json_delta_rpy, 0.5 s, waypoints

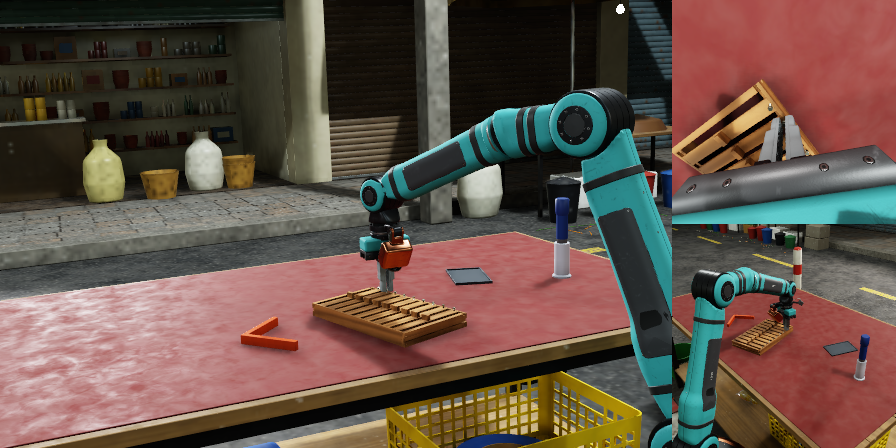R 783 150 45, 0 0 -100, -26 -97 0, 6. Base. Camera -666 1140 532, 85 -50 -19, -52 -85 -5

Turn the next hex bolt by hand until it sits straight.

{"arm": {"position": {"x": -0.3, "y": -0.1, "z": -1.5}, "rotation": {"roll": 0.5, "pitch": 0.1, "yaw": -67.6}}, "base": {"forward": 0.0, "left": -0.2, "turn_left": 0.0}}
